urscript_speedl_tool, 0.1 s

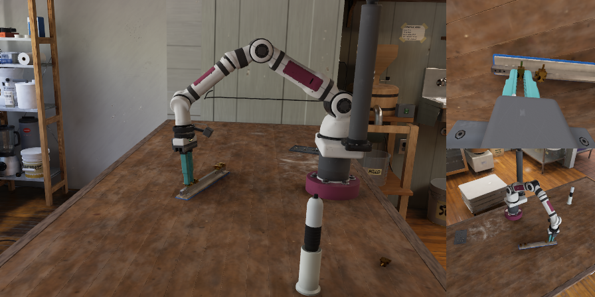R -98 425 1230, 10 99 -5, 43 0 90, 11. Camera 470, 1 25 97, 100 -2 0

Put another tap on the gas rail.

speedl(in_tool([-0.006, 0.008, 0.001, -0.04, 0.12, 0.00]), a=5)
rq_move(254)
